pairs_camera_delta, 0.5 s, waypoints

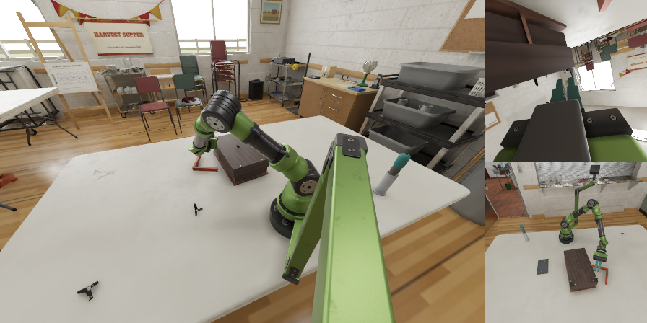R -159 -119 871, 9 -28 95, -99 -14 5, 10. Camera 561, 0 -80 -60

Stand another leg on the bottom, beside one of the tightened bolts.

position x=-24 y=+127 z=-100 rotation rx=-26.9 ry=+2.4 rz=+21.3 grip=+3
